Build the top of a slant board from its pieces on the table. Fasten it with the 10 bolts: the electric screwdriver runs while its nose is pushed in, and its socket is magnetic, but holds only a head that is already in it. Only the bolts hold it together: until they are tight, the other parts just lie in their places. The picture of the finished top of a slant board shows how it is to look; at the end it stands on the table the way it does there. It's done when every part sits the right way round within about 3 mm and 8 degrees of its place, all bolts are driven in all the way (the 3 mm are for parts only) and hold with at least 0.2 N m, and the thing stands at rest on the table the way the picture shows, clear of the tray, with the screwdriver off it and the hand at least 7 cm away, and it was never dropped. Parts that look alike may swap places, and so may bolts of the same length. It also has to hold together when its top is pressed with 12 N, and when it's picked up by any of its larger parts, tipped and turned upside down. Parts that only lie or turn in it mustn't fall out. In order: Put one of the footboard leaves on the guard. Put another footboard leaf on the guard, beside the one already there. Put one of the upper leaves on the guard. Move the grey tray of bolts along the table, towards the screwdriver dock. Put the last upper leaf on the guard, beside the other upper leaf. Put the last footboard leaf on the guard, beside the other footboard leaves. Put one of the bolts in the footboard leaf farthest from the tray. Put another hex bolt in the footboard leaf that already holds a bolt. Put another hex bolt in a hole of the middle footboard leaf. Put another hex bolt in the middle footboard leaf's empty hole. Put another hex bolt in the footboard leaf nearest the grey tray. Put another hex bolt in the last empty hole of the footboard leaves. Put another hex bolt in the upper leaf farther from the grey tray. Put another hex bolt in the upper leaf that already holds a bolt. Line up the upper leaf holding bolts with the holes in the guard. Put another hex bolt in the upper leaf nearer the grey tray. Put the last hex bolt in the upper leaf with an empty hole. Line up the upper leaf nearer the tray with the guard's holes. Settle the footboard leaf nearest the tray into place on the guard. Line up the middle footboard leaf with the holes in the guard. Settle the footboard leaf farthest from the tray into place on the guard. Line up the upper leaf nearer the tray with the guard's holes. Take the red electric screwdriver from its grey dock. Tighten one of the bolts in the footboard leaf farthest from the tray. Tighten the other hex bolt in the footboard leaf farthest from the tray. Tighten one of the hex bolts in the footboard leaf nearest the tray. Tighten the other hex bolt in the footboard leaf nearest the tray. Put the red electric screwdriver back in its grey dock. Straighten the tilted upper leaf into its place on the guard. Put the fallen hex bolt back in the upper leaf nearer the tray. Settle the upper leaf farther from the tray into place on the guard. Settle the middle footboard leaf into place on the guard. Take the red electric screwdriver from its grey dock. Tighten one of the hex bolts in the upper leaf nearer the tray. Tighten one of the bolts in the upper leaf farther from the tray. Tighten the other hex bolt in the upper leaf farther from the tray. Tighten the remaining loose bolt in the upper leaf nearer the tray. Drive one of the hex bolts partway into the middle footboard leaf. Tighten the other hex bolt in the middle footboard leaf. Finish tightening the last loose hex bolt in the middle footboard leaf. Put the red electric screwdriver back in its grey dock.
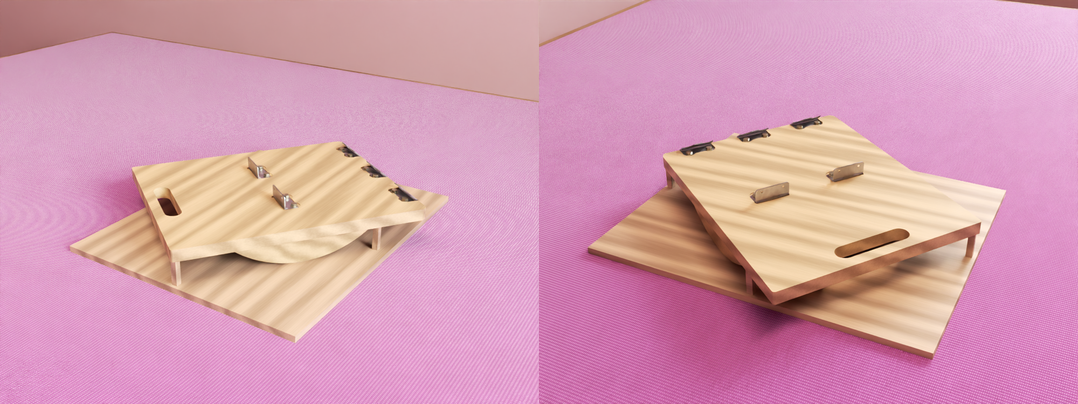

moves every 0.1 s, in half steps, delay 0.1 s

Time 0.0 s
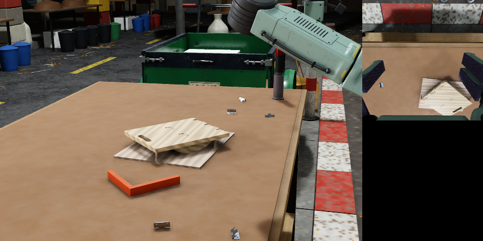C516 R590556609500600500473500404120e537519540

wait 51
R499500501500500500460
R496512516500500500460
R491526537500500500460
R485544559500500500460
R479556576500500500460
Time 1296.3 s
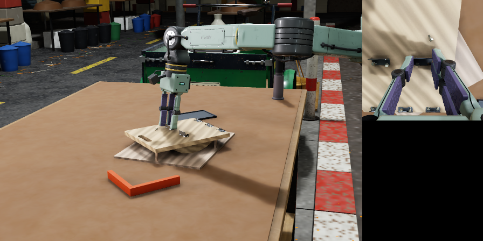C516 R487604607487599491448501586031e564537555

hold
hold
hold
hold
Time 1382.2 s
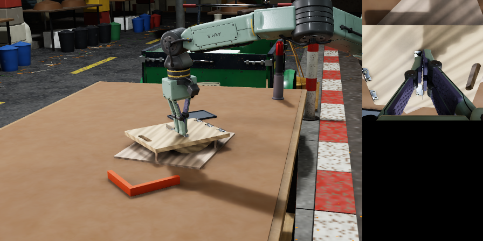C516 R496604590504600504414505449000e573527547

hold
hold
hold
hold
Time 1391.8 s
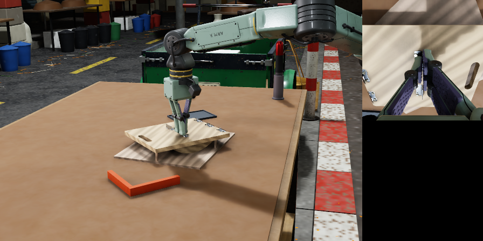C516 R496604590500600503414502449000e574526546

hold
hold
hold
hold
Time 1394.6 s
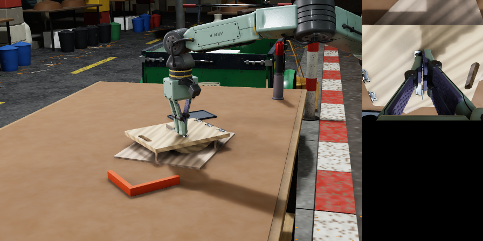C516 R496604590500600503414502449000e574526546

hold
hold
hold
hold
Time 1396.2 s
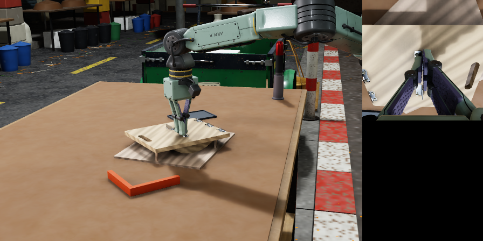C516 R496604590500600503414502449000e574526546

hold
hold
hold
hold
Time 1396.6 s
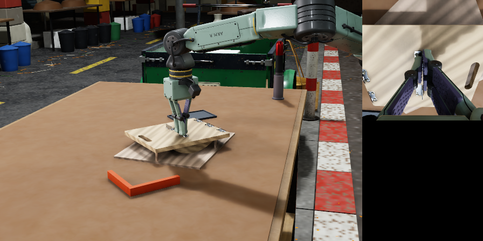C516 R496604590500600503414502449000e574526546

hold
hold
hold
hold
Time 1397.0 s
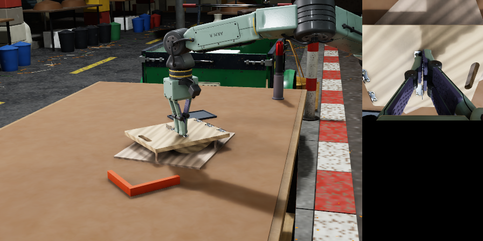C516 R496604590500600503414502449000e574526546

hold
hold
hold
hold
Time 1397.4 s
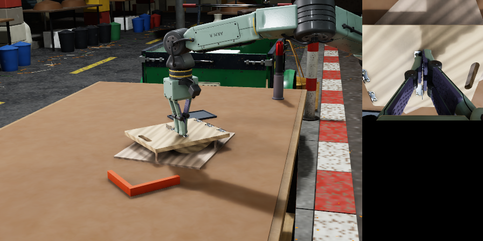C516 R496604590500600503414502449000e574526546

hold
hold
R500502500501500499500
R500502500503500497500
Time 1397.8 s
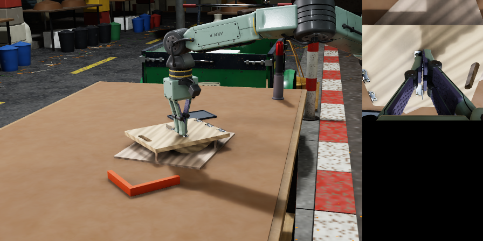C516 R496604590500600503414502449000e574526546

hold
hold
hold
hold
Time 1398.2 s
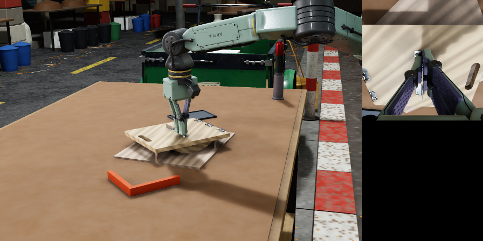C516 R496604590502600504414504449000e574527546

hold
hold
hold
hold
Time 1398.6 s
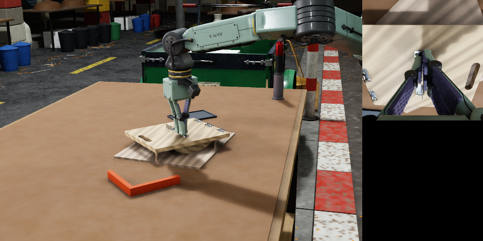C516 R496604590502600504414503449000e574527546

hold
hold
hold
hold
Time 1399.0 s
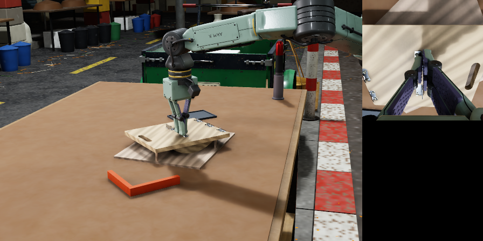C516 R496604590502600504414503449000e574527546

hold
hold
hold
hold
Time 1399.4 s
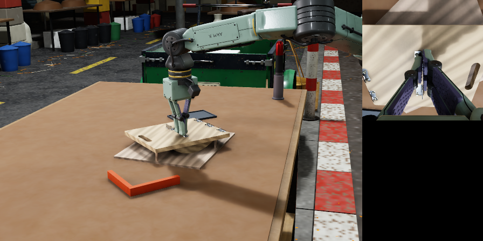C516 R496604590502600504414504449000e574527546

hold
hold
hold
hold
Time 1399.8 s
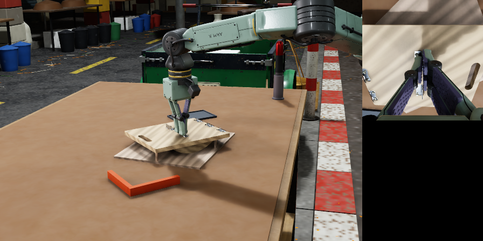C516 R496604590502600504414504449000e574527546

hold
hold
hold
hold
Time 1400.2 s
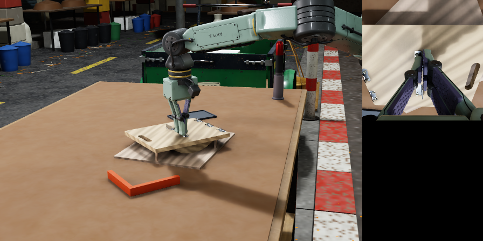C516 R496604590502600504414504449000e574527546

hold
hold
hold
hold
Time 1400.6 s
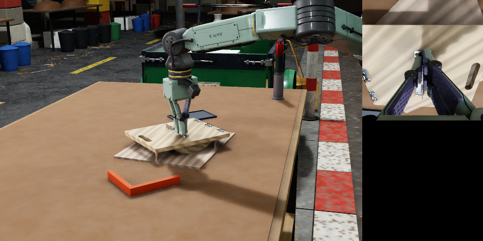C516 R496604590502600504414504449000e574527546

hold
hold
hold
hold
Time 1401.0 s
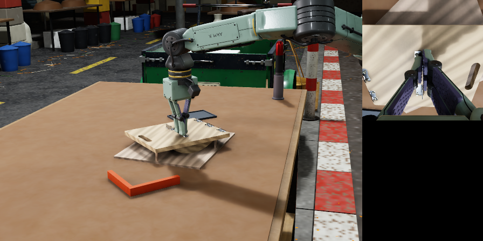C516 R496604590502600504414504449000e574527546

hold
hold
hold
hold
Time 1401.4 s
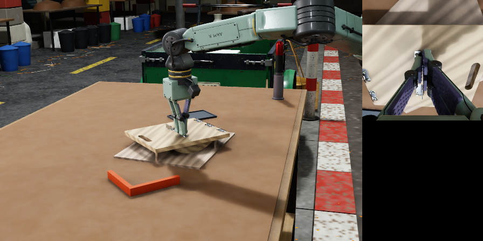C516 R496604590502600504414504449000e574527546

hold
hold
hold
hold
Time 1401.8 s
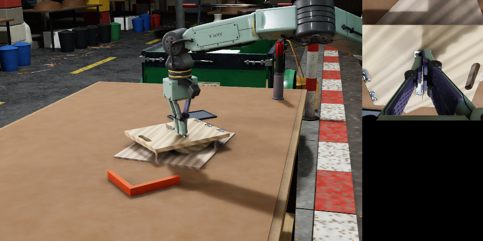C516 R496604590502600504414504449000e574527546

hold
hold
hold
hold
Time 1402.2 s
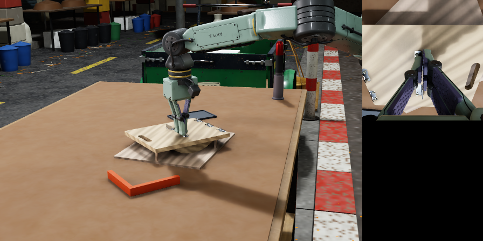C516 R496604590502600504414504449000e574527546

hold
hold
hold
hold
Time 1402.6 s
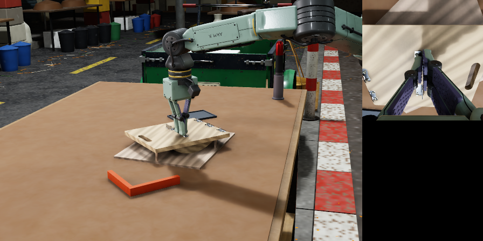C516 R496604590502600504414504449000e574527546

hold
hold
hold
hold
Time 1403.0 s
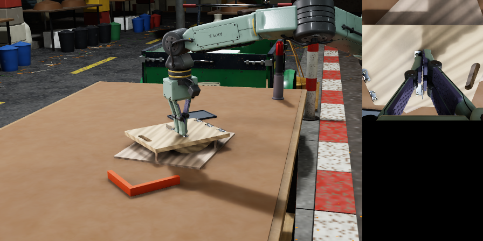C516 R496604590502600504414504449000e574527546

hold
hold
hold
hold
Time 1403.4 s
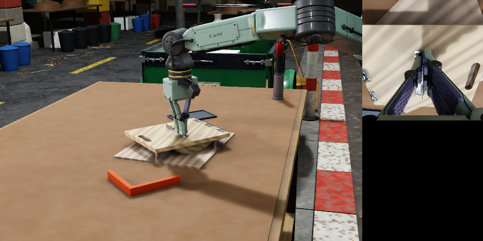C516 R496604590502600504414504449000e574527546

hold
hold
hold
hold
